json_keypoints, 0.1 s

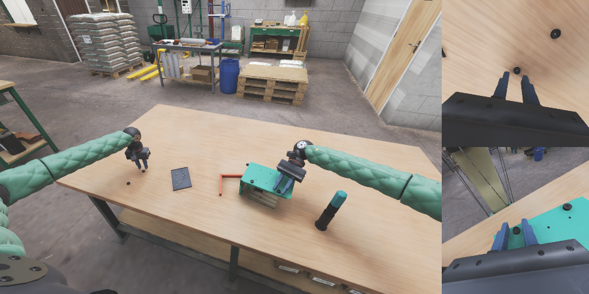R 682 -51 137, -79 35 -50, 41 91 -1, 27. L 697 669 34, 0 0 -100, -32 95 0, 26. Base. Camera 145 31 759, 74 24 -63, 31 -95 0
{"right": {"points": [777.1, -92.7, 197.2, 672.5, -72.4, 137.2, 691.7, -29.2, 136.9]}, "left": {"points": [697.6, 669.9, 153.6, 689.5, 691.3, 33.5, 704.5, 647.3, 33.7]}, "base": [0.0, 0.0, 0.000]}

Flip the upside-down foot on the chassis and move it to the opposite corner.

{"right": {"points": [780.0, -94.4, 201.9, 675.5, -74.0, 141.8, 694.7, -30.8, 141.5]}, "left": {"points": [697.7, 669.9, 153.4, 689.6, 691.3, 33.4, 704.6, 647.3, 33.5]}}
